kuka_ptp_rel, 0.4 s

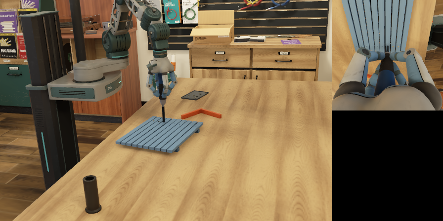R joints -52 90 25 103 1 51 -165, 468 -114 920, 0 -1 -100, -59 81 -1, 24, tips 0 -22 155, 20 0 155, 0 21 155, -22 0 155. Torso joints 596. Base. Camera 994 -1666 1400, -30 90 -32, 95 30 -5

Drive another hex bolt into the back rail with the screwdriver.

PTP_REL {A1 0.03, A2 0.12, A3 -0.07, A4 0.09, A5 -0.01, A6 -0.03, A7 -0.14}
GRIP(9.8)
SET_middle({middle_x 0.0, middle_y -1.0, middle_z 0.0})
